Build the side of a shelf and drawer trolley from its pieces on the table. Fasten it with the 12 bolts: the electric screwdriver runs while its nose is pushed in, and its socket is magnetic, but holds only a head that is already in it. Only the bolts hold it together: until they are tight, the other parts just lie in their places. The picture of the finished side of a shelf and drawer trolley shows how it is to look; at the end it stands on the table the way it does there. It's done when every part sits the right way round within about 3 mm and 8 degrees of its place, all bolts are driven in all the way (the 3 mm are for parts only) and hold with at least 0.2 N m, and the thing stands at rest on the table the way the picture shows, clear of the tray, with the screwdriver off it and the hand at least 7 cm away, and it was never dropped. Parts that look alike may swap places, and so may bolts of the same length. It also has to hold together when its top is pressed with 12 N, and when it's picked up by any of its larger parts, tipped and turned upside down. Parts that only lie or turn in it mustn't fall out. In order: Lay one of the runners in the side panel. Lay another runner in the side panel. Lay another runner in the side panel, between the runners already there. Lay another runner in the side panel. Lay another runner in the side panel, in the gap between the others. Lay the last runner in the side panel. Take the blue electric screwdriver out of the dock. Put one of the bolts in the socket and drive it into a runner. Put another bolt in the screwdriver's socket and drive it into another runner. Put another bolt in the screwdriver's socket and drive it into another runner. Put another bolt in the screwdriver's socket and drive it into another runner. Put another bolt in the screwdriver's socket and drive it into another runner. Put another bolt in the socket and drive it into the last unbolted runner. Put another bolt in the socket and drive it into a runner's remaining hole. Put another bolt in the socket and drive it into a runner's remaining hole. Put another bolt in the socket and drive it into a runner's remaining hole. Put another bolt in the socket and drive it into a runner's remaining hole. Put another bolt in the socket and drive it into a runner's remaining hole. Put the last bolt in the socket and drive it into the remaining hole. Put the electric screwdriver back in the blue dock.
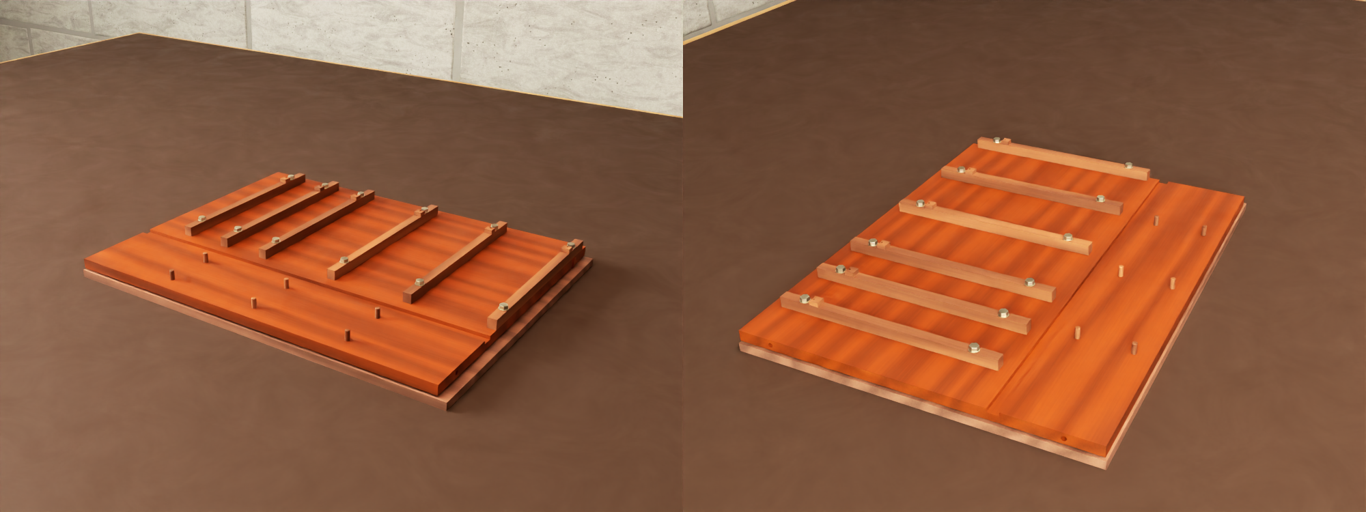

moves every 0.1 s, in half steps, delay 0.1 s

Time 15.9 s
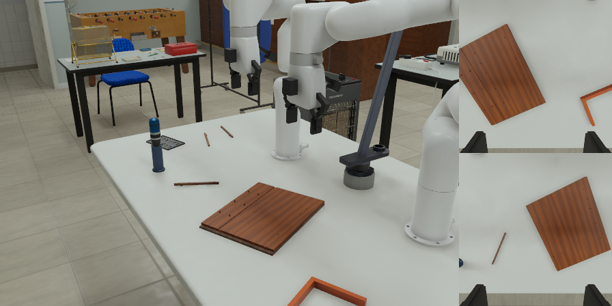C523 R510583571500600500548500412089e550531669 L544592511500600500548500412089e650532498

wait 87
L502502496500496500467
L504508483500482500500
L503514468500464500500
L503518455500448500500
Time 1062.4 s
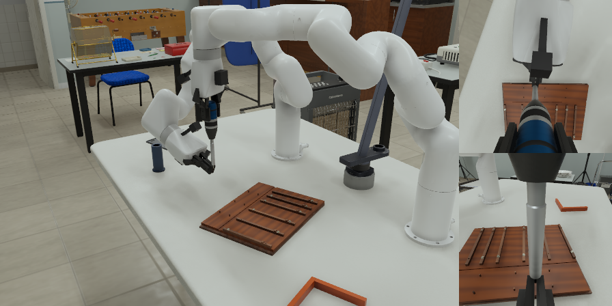C523 R482637556570538439435500424002e509546635 L485594553501600501559499580037e582549515

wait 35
L500498500
hold
hold
hold
hold
hold
hold
hold
Le504498507
R500502500500500500514
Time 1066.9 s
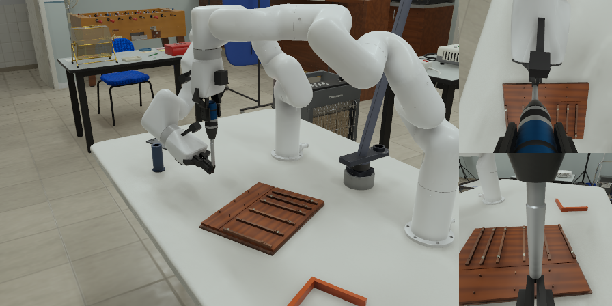C523 R482637556570538440435500424002e509546635 L485595553501600500560499580037e582549515

R500500500500500500504
hold
hold
hold
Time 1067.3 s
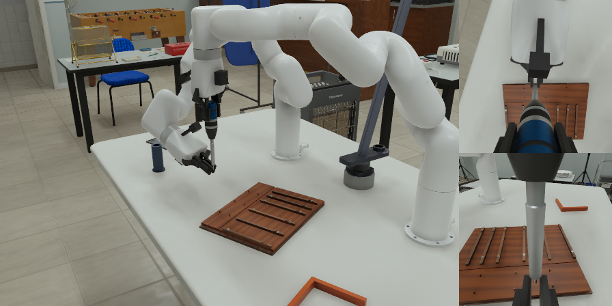C523 R482638556570538440435500424010e509546635 L485594554500600501560499580037e583549516

R500500500
hold
hold
hold
hold
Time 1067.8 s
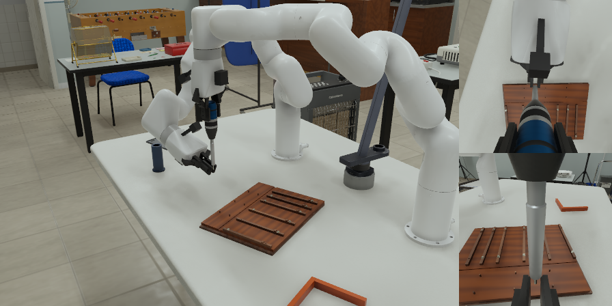C523 R482638556570538440435500424010e509546635 L485594553500600501560499580037e583549516

hold
hold
hold
hold
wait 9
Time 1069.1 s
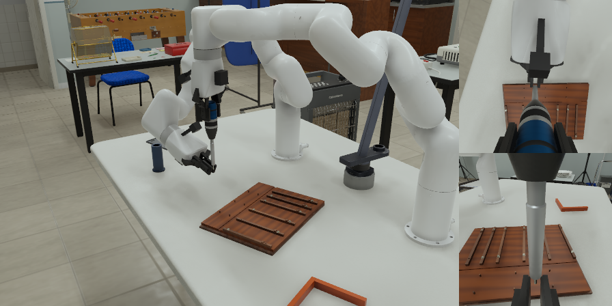C523 R482638556570538440435500424010e509546635 L485594553500600501560499580037e583549516

hold
hold
hold
hold
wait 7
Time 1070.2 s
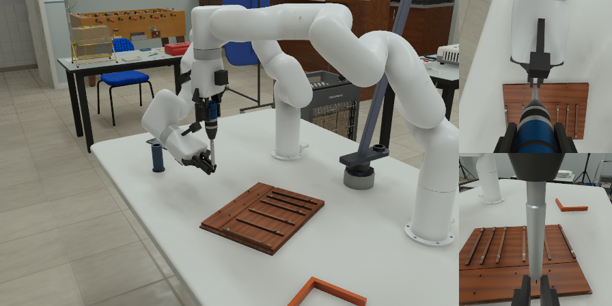C523 R482638556570538440435500424010e509546635 L485594553500600501560499580037e583549516

hold
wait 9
R492496507
R475488520
R461482537509506498500
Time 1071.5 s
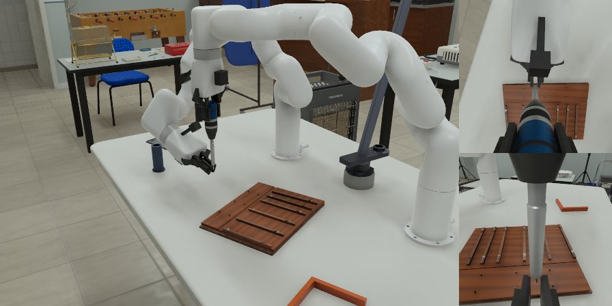C523 R481637557570538440435500424010e509546635 L485594553500600501560499580037e583549516

R460480551522512489500
R465480557535518482500 L503498497500492500500
R466488562544524480500 L506500495500474500500
R474488558547526477500 L509502489500452500500
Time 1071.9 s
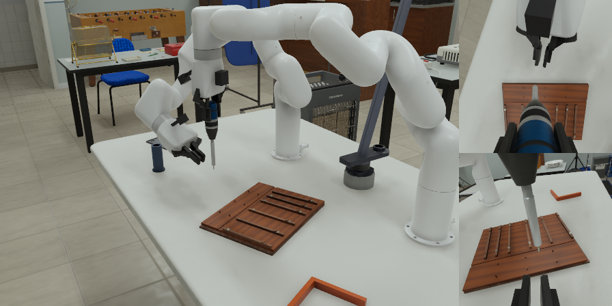C523 R473633568567543440428519433010e510545638 L485595553501600501557499582037e583548516

R476488561548530476500 L511506485500434500500
R475486559547532477500 L512506484500428500500
R478488562547532477500 L513504481500424500500
R482490561547532477500 L514506477500424500500
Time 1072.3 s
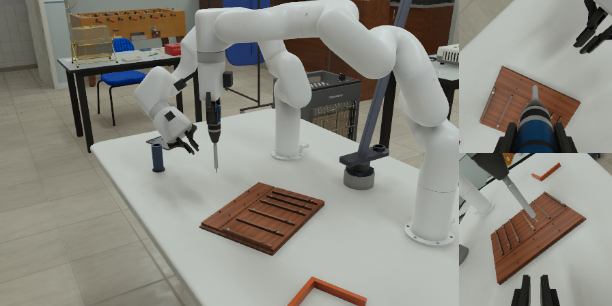C523 R467631580562553442422551463010e514541641 L487596550500600501512499599037e587545515

R479488561545536479500 L519512470500424500500
R479488561544538480500 L528520459500434500500
R478490562542538479500 L539526444500452500500
R476490561541538480500 L551532431500470500500
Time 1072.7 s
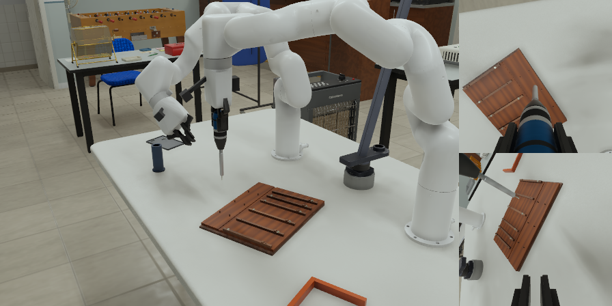C523 R463628595555563445429570509010e520537645 L493601541500600501458499591037e597538513

R475492562541542480500 L560536426500486500500
R476492564539544481500 L558544433500496500500
R479494561538542483500 L542556447
R479496558538544483500 L525558465
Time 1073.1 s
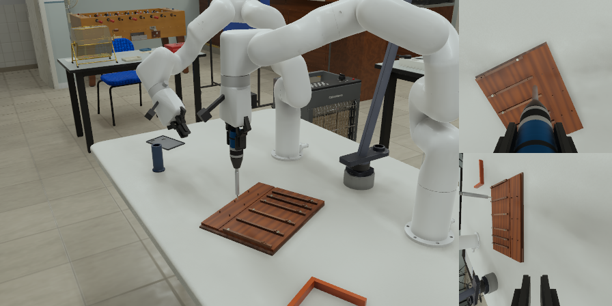C523 R458627607549570447446572544010e522536647 L503609528499600501453499588037e608533510

R475494557536546484500 L511550485
R475498557535548482500 L502528499
R475500557534548484500 L500512503
R475502557532548485500
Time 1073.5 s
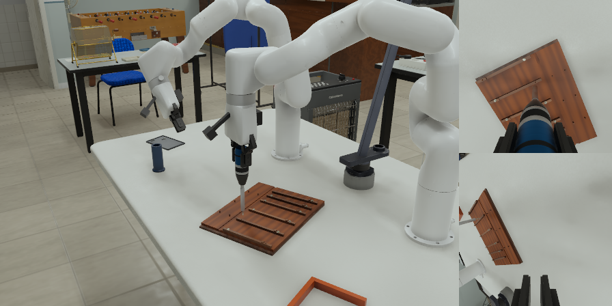C523 R453626619541577452477560576010e525535648 L506618525500600500453499588037e609533509

R477502558531550486500
R478502562529552485500
R473500564528554486500
R474502561526552487500
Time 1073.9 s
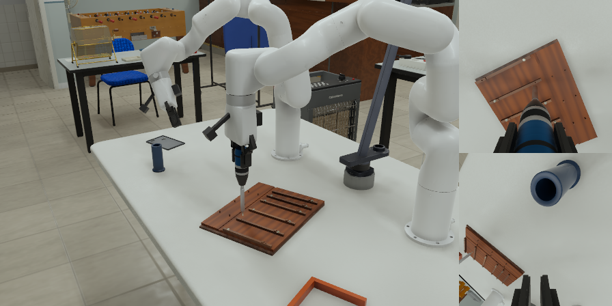C523 R448626632533583455514542589010e526534650 L506618525500600500453499588037e609533509

R474500561525552489500
R476500564525556489500
R478500562523556490500
R479502561522556491500
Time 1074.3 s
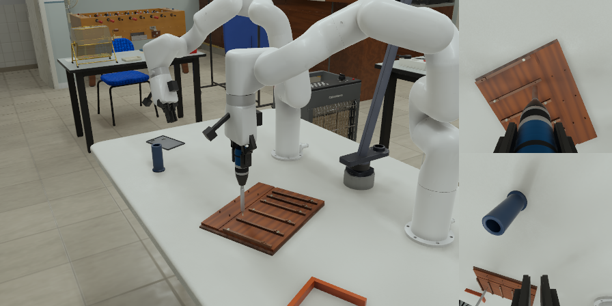C523 R442627647522589460557521579010e527534652 L506618525500600500453499588037e609533509

R478506562520556490500
R478510562519558491500
R478514562517558493500
R476516564516560494500
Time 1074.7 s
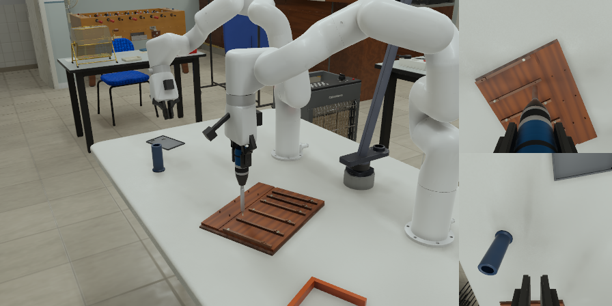C523 R438628659514593465583508555010e527534652 L506618525500600500453499588037e609533509

R478518562514560495500
R478520562512560495500e488506495
R476522561510560496500
R477524555510560496500
